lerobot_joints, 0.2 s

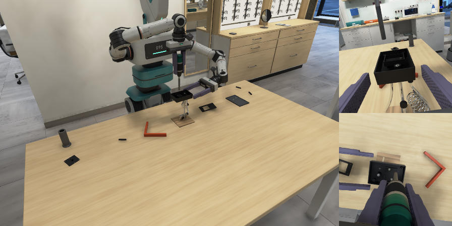R joints 118 18 -88 87 -64 102 77, 425 -46 351, 1 0 -100, -9 -100 0, 34. L joints 48 53 -65 99 -33 53 -91, 416 43 186, -8 -98 -18, -100 9 0, 97. Torso joints 337. Base. Camera 1342 -708 784, -71 46 -53, 56 83 -3
{"right_j1.pos": 117.6, "right_j2.pos": 18.2, "right_j3.pos": -87.8, "right_j4.pos": 87.2, "right_j5.pos": -64.0, "right_j6.pos": 101.7, "right_j7.pos": 77.1, "right_grip.pos": 27, "left_j1.pos": 48.2, "left_j2.pos": 53.5, "left_j3.pos": -65.4, "left_j4.pos": 99.1, "left_j5.pos": -32.8, "left_j6.pos": 52.7, "left_j7.pos": -90.5, "left_grip.pos": 76, "t1.pos": 337.1, "forward.pos": 0.0, "left.pos": 0.0, "turn_left.pos": 0.0}

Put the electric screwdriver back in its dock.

{"right_j1.pos": 117.9, "right_j2.pos": 26.3, "right_j3.pos": -88.2, "right_j4.pos": 92.2, "right_j5.pos": -64.0, "right_j6.pos": 102.7, "right_j7.pos": 74.1, "right_grip.pos": 0, "left_j1.pos": 48.1, "left_j2.pos": 58.9, "left_j3.pos": -63.7, "left_j4.pos": 98.5, "left_j5.pos": -31.6, "left_j6.pos": 58.1, "left_j7.pos": -90.7, "left_grip.pos": 74, "t1.pos": 337.1, "forward.pos": 0.1, "left.pos": 0.0, "turn_left.pos": 0.0}
